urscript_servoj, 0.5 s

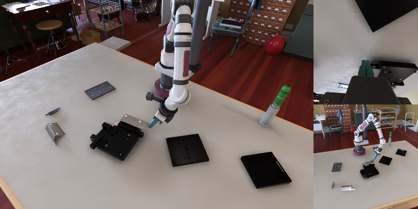R joints -38 38 118 -49 51 -45, 293 102 50, 7 -46 -89, 99 17 0, 0. Camera 693 424 652, -59 -43 -68, -60 80 1
servoj([-0.6569, 0.6591, 2.0633, -0.8614, 0.8988, -0.7880])
rq_move(255)

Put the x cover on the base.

servoj([-0.6567, 0.6746, 2.0551, -0.8726, 0.8918, -0.7740])
